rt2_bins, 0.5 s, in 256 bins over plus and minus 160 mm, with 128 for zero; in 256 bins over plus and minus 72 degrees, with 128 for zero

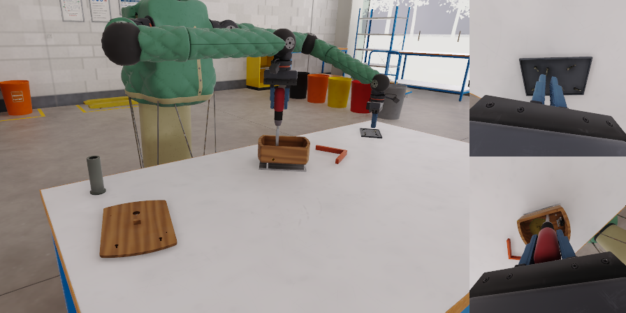R 687 88 237, 0 0 -100, -69 -73 0, 35. L 589 813 42, 0 0 -100, 43 -90 0, 10. Camera 1578 -705 477, -78 53 -34, 56 83 1

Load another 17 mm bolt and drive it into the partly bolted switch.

0 128 128 128 128 128 128 253 128 128 124 128 128 128 231
